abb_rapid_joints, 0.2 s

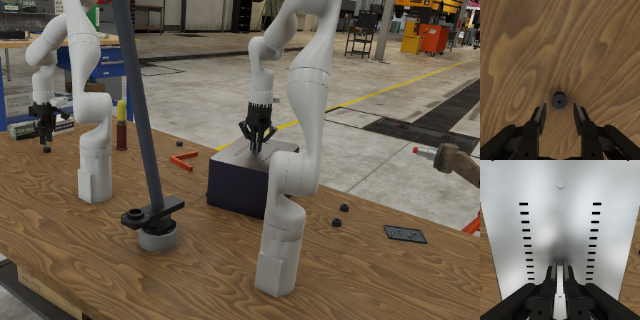R joints 28 30 -21 93 14 59 -41, 418 -19 186, 3 0 -100, 21 -98 0, 8. L joints -59 40 25 104 -25 41 158, 169 769 58, -1 0 -100, -86 -51 0, 42. Camera -730 -706 627, 79 51 -35, 57 -82 10
T_ROB_R: MoveAbsJ [27.6,29.9,-21.0,92.7,13.6,58.5,-40.5], vmax, fine, tool0;
T_ROB_R: g_MoveTo 7.5;
T_ROB_L: MoveAbsJ [-59.1,40.2,25.4,104.4,-24.7,40.9,157.6], vmax, fine, tool0;
T_ROB_L: g_MoveTo 42.2;

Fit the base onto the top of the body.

T_ROB_R: MoveAbsJ [27.1,30.8,-21.3,91.6,12.9,59.7,-39.7], vmax, fine, tool0;
T_ROB_R: g_MoveTo 0.3;
